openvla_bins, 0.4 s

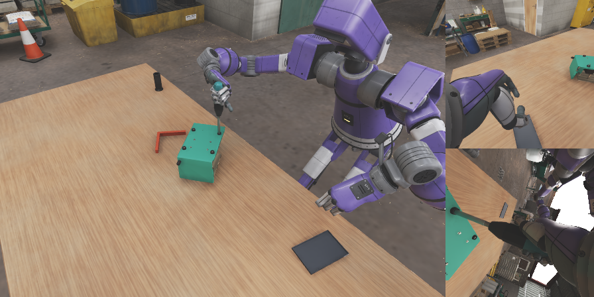R -34 -150 1047, -38 83 -41, 92 29 -27, 0, tips 64 96 78, 21 31 78, 5 27 66, -11 24 53. L 275 133 750, -10 41 91, 90 -34 26, 13, tips 18 -27 106, 18 -66 108, 6 -44 75, -10 -40 66. Base. Camera 845, 0 -76 -65

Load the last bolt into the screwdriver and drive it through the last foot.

130 129 128 128 128 128 0 128 128 128 128 128 128 128 128 128 128 128 128 128 128 128 128 128 128 33 128 128 128 128 128 128 128 128 128 128 128 128 128 128 128
